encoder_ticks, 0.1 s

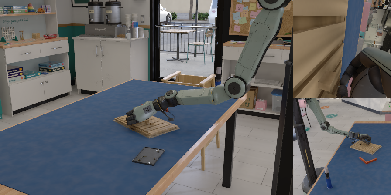R joints 38 12 67 61 -32 -140, 645 -333 26, 56 -64 -53, 75 66 0, 0, tips 22 46 128, 25 67 130, 8 53 84, -13 50 75. Torso joints 705. Base. Camera 757 1294 637, -12 -95 -28, -99 12 -1
2484,2183,2805,2739,1680,453,0,22,46,128,25,67,130,8,53,84,-13,50,75,705,0,0,2048

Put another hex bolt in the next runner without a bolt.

2484,2183,2806,2738,1680,454,0,23,47,128,25,66,130,8,53,85,-13,50,75,705,0,0,2048
